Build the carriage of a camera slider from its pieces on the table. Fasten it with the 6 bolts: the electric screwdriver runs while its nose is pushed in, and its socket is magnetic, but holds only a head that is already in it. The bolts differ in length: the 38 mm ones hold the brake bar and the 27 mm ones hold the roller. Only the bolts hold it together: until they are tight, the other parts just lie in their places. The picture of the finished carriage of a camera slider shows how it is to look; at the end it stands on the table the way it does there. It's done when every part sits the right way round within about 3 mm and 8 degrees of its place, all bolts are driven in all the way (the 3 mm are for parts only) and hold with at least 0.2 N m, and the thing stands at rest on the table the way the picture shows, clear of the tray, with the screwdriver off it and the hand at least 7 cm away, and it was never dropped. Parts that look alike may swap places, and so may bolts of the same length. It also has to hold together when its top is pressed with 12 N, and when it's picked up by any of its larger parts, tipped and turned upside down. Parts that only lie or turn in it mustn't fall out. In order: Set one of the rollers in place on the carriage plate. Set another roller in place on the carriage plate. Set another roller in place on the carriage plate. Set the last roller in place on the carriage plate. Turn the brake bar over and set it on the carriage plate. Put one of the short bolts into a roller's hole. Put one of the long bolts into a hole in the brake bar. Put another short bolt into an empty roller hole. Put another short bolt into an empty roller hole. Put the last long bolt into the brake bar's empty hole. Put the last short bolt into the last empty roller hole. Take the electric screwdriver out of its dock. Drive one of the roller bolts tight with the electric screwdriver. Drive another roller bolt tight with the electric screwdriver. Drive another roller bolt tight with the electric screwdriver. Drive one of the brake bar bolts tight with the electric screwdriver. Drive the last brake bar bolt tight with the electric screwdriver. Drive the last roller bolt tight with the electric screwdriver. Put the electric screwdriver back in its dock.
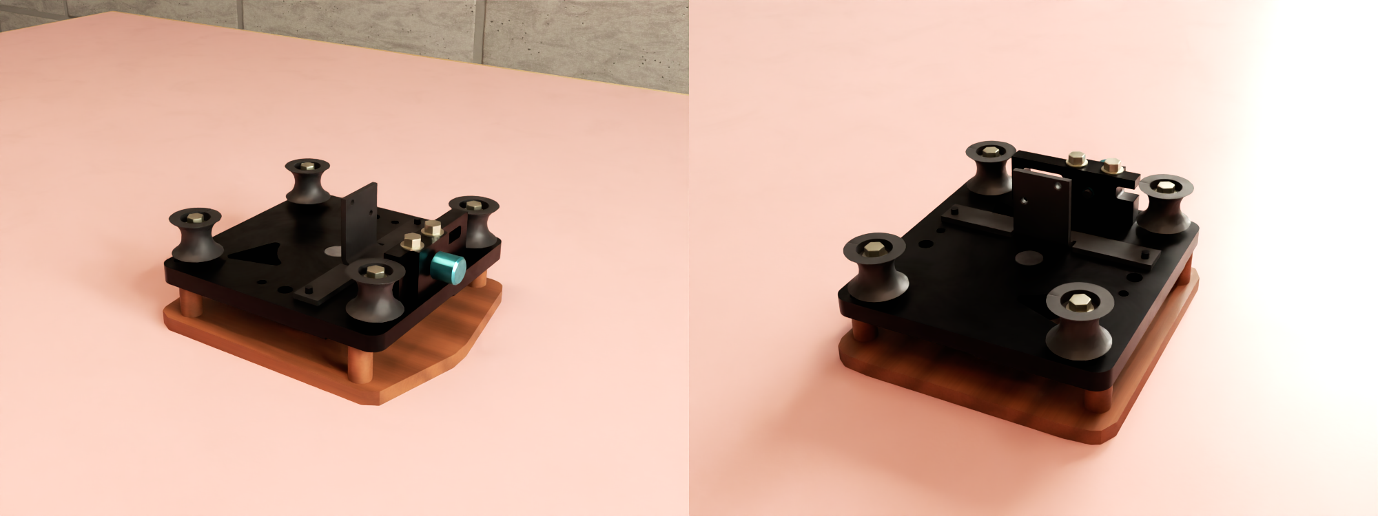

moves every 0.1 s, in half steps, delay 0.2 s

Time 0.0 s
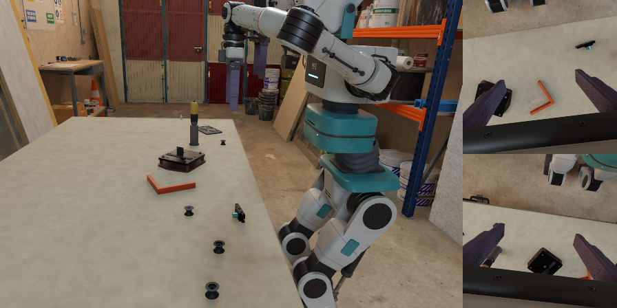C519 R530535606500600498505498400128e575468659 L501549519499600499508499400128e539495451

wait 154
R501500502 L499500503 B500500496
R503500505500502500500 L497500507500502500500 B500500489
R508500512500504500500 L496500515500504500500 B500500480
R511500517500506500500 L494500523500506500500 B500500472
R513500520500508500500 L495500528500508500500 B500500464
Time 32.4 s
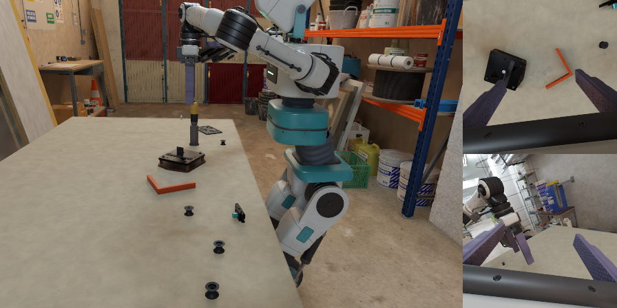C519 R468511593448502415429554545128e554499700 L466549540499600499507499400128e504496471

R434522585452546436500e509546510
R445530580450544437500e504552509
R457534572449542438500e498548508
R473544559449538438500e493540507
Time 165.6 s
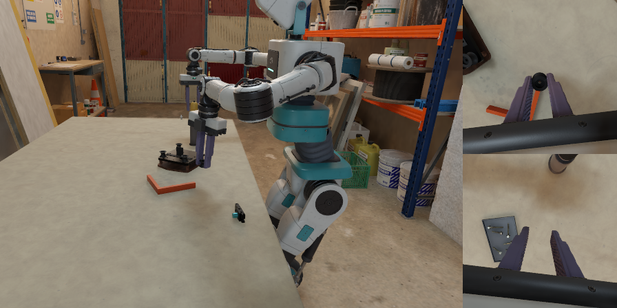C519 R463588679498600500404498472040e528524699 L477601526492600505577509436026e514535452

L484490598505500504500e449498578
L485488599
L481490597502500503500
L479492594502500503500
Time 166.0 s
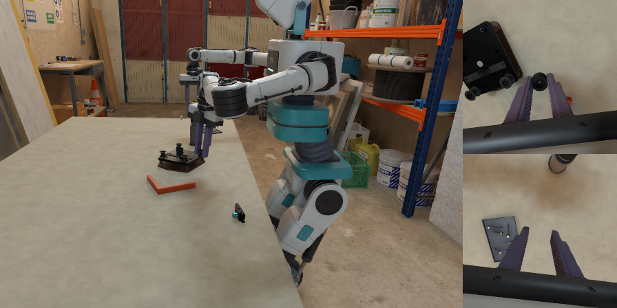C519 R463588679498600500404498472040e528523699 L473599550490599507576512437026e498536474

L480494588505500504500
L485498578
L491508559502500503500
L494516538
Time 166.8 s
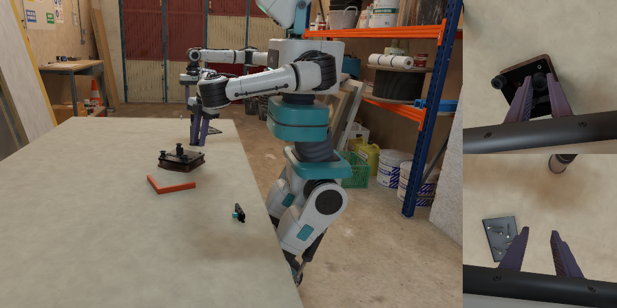C519 R463588679498600500404498472040e528523699 L468600578487599509576516437026e491538498

hold
hold
hold
L500500500
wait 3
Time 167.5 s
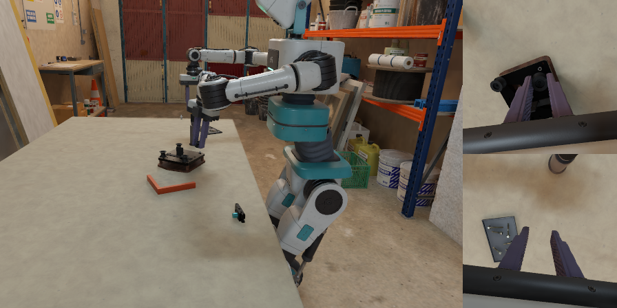C519 R463588679498600499404498472040e528523699 L468602579487599509576516437026e491538498

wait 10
L501502502
L504504502
L507510507
L509518510
L508520509
L507520507
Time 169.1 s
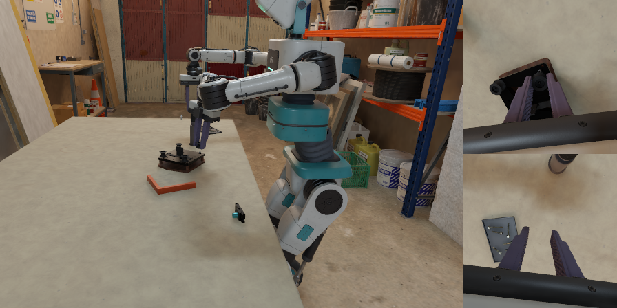C519 R463588679498600499404498472040e528523699 L469604580487599509576516437026e492540499

L503514505
L499508503
L498506501
L499506498
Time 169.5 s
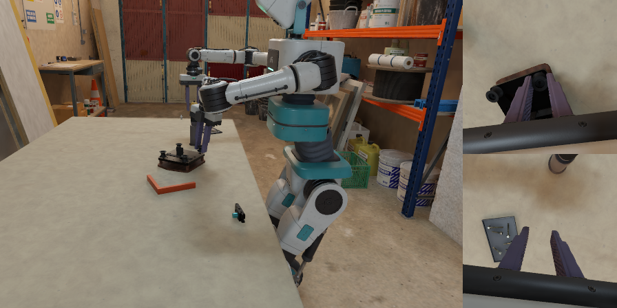C519 R463588679498600499404498472040e528523699 L470607581487599509576516437026e492541500

L497504499
L497504502
L497504502
L496504501
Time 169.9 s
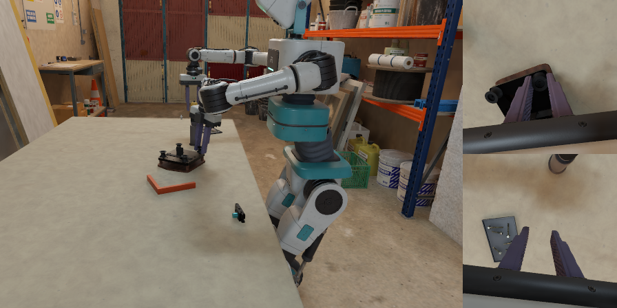C519 R463588679498600499404498472040e528523699 L470608581487599509576516437026e492542500

L496502501
hold
hold
L497500502
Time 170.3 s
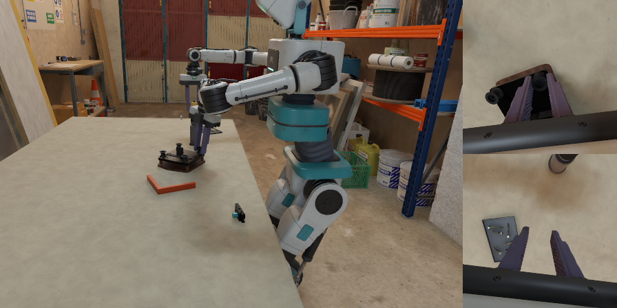C519 R463588679498600499404498472040e528523699 L469609582487599509576515437026e492542500

L498502504
hold
L499502503500500500500
L499502503499500498500
L497502502497500495500
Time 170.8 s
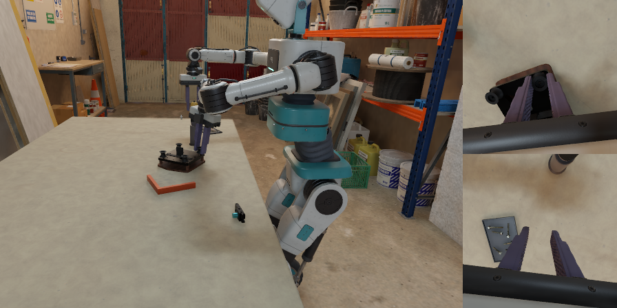C519 R463588679498600500404498472040e528523699 L469609582487599508576515437026e492542501

L496502501494500492500
L496502501491500490500
L497504499491500490500
L497504499492500491500
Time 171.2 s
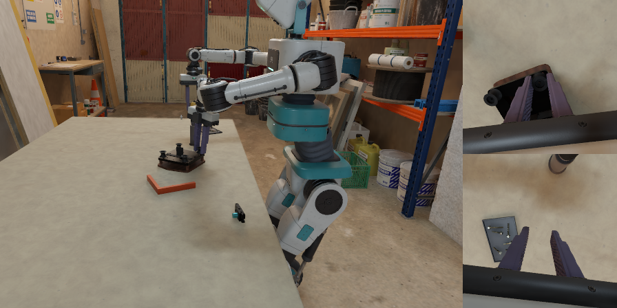C519 R463588679498600500404498472040e528523699 L469609582493600504577508437026e492541503

L499502498493500493500
hold
hold
hold
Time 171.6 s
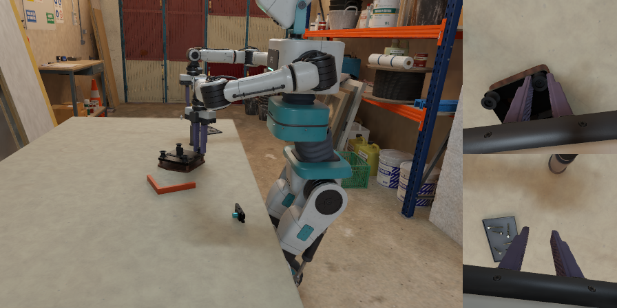C519 R463588679498600500404498472040e528523699 L469609582500600498577498436026e491540509

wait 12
L500502500
hold
L500502500499500498500
hold
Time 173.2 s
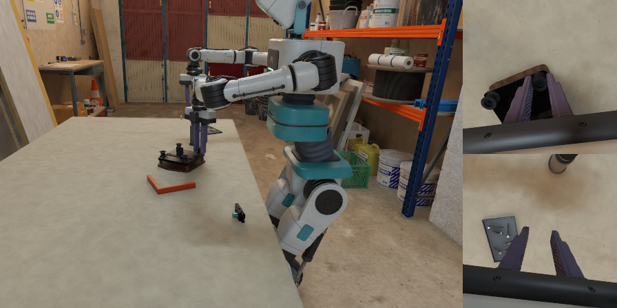C519 R463588679498600499404498472040e528523699 L469609582500600498577499436026e491540509

hold
hold
hold
hold
hold
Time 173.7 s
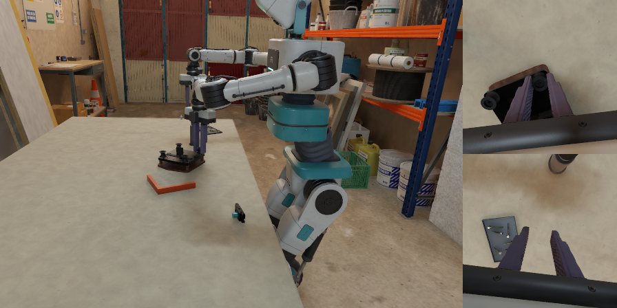C519 R463588679498600499404498472040e528523699 L469609582501600498577498437026e491540510

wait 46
L500502500500500500514
L500502500500500500512
L500500500
L500498500
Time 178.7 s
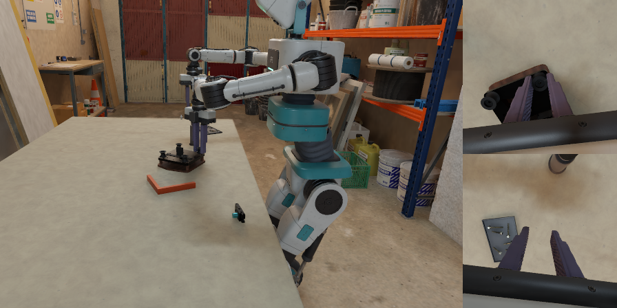C519 R463588679498600499404498472040e528523699 L469609582501600498577498437040e491540510

hold
hold
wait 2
L500496500
L500488500
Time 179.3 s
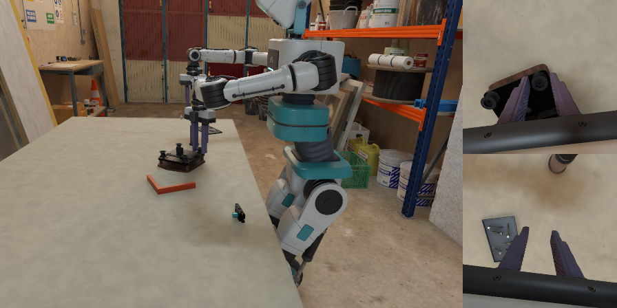C519 R463588679498600499404498472040e528523699 L469609582501600498577498437038e491540510

L500480500
L500470500500498500500
L499458496500494500503
L503458486500486500500
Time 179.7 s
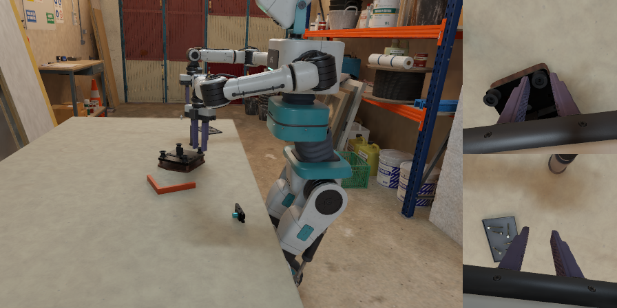C519 R463588679498600499404498472040e528523699 L469606582501600498577498437038e491539509

L507464478500478500500
L509472467500464500495
L514482457500452500500
L519492449500444500500
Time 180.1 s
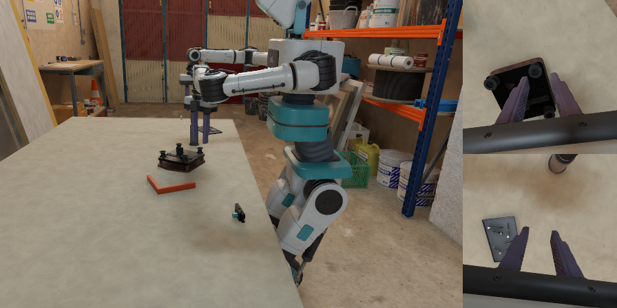C519 R463588679498600499404498472040e528523699 L470596576501600498588499452041e490535504

L519500446500438500500
L520504443499434498500
L522504444499432498500e516520448
L522504444500432500500
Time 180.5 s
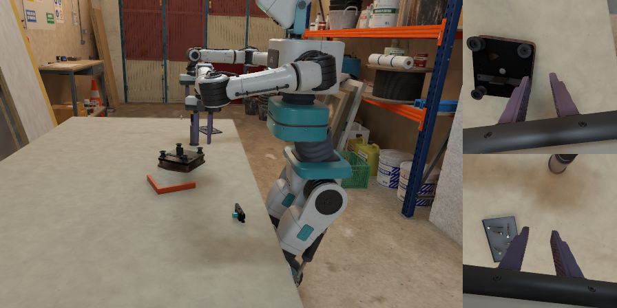C519 R463588679498600499404498472040e528523699 L475596564501600499600499491036e491536495

L520504443500434500500
L522504444499434498500
L525502447499434498500
L525502447497434499500
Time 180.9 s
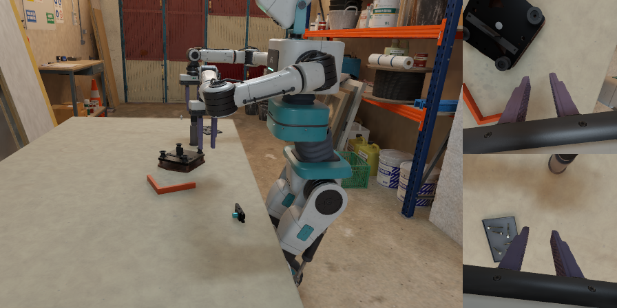C519 R463588679498600499404498472040e529523699 L482597548501600500588499547036e497540479

L523502448497434499500
L520500448500432500500
L520500443500432500500
L519500439500434500500
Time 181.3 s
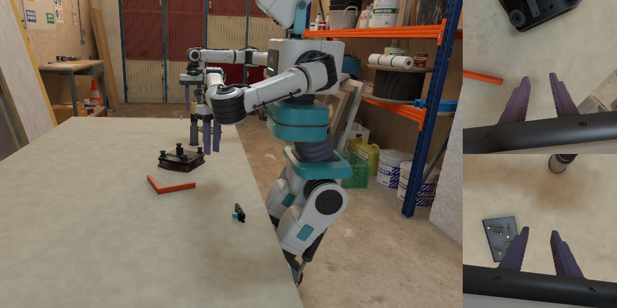C519 R463588679498600499404498472040e529523699 L489597536501600500553499585036e503542468

L517500440500434500500
L520500443499434498500
L521502445499434498500
L521504445500434500500
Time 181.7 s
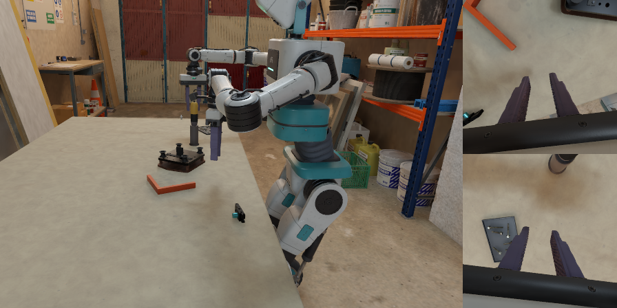C519 R463588679498600499404498472040e529523699 L494597525500600501510499599036e510543458

L522504444500434500500
L521504442499434498500
L521504442499434498500
L520502443500434500500
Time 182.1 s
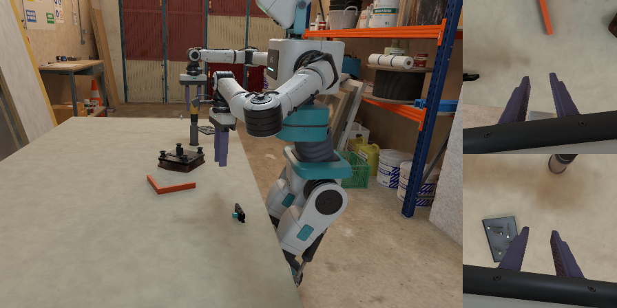C519 R463588679498600499404498472040e529523699 L500597514499600501460499592036e521543447

L520500443500434500500
L520498443499434498500
L520498443499434498500
L521498442500434500500
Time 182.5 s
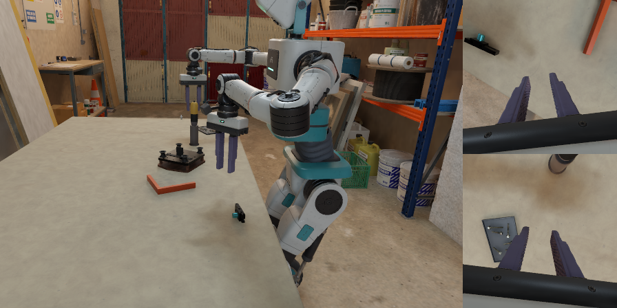C519 R463588679498600499404498472040e529523699 L506597502499600501416499554036e539538436

L521500445500434500500
L520502448500438500500
L520506451499440498500
L517504457499448498500
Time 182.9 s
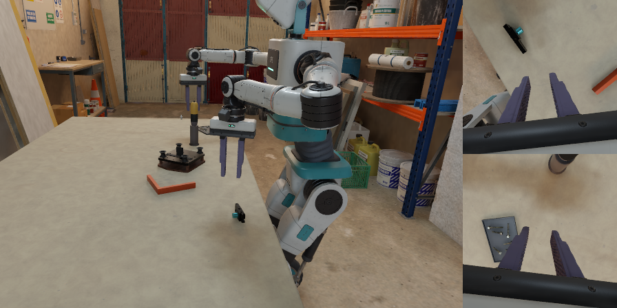C519 R463588679498600499404498472040e529523699 L509598491498600501400498507036e554531431

L513502465500460500500
L508500476500474500500
L504498488500486500500
L501500494500494500500
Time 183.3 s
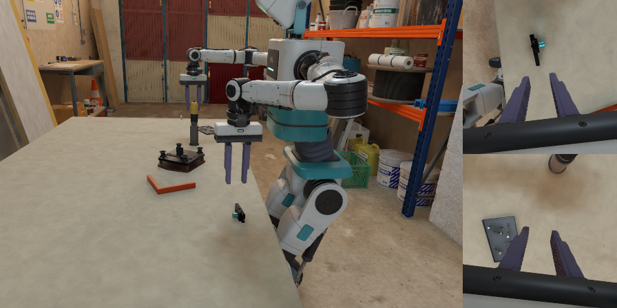C519 R463588679498600499404498472040e529523699 L511598484498600500403499475036e563525429

hold
L502500499
hold
hold
hold
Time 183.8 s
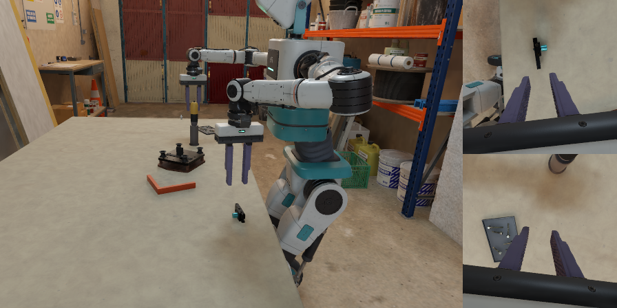C519 R463588679498600499404498472040e528523699 L512598484498600500404499472036e564525429

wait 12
L500502500
L502506496
L504516492
L505532487
L508544483499502498500
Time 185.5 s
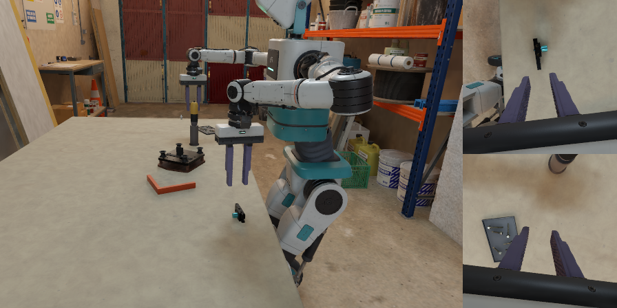C519 R463588679498600499404498472040e528523699 L512599483498600500404499473036e564524429

L508552483
L504552485500502500500
L503542493
L500528500
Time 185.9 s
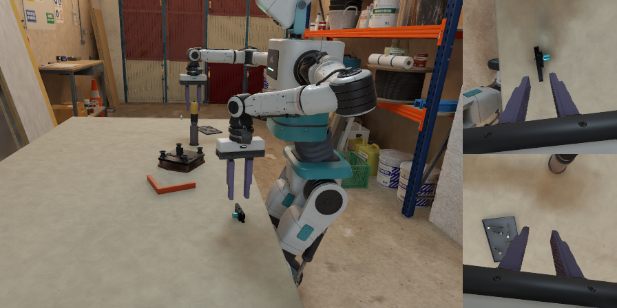C519 R463588679498600499404498472040e528523699 L513609480500600500404500473036e565525429

L499516503
L498508501
hold
hold
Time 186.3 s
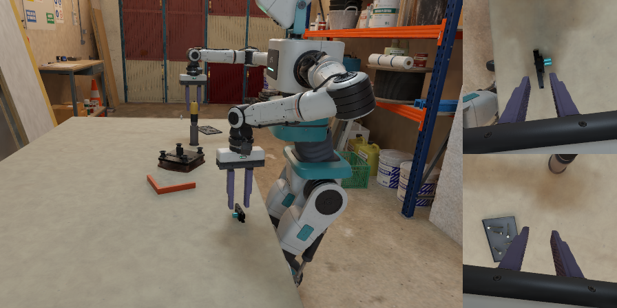C519 R463588679498600499404498472040e528523699 L514615479499600500403499474036e565526429

L500500500500500500464
hold
hold
hold
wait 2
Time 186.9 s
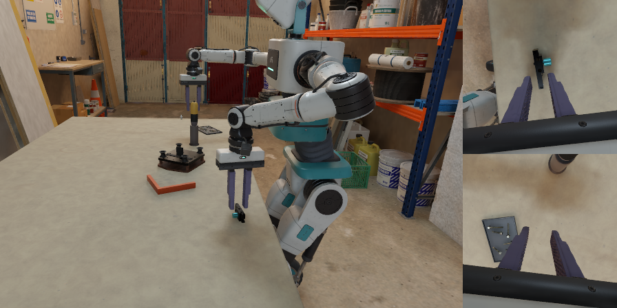C519 R463588679498600499404498472040e528523699 L513615479499600500403499474010e564527429

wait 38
R500500500500500500484
R499496496499498498500 L500496500
R498492489497496499500 L500492500
R492482474493488500500 L498484501
R486472458489480498500 L497474502503500501500
